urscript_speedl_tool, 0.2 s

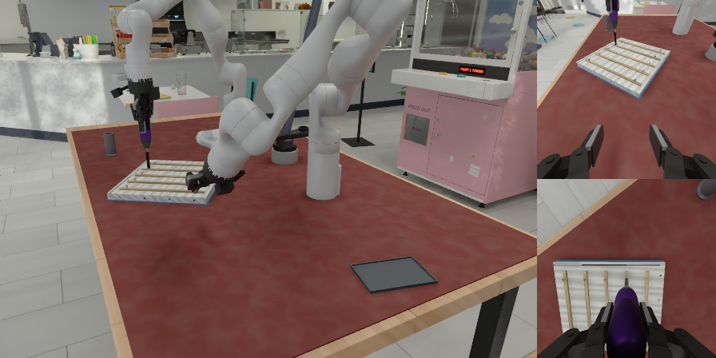R -401 310 1280, -1 100 -1, 10 1 99, 35. L -144 371 908, -36 64 68, 88 0 47, 60. Camera 489, 0 36 93, 100 0 0

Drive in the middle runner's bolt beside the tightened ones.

speedl(in_tool([-0.002, -0.005, -0.030, 0.00, 0.00, 0.00]), a=5) # right
rq_move(254) # right
speedl(in_tool([0.000, 0.000, 0.000, 0.00, 0.00, 0.00]), a=5) # left
rq_move(75) # left
